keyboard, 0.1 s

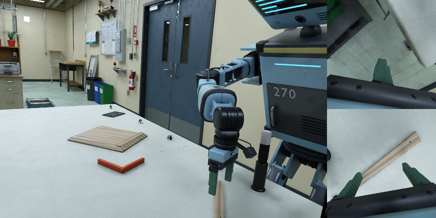R 200 365 675, 1 100 1, -63 1 -78, 100. L 484 344 442, 2 100 4, 29 -4 96, 0. Base. Camera 419, 1 20 98, 100 -6 0

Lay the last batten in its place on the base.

L> d4 f5 w5 k1 q6
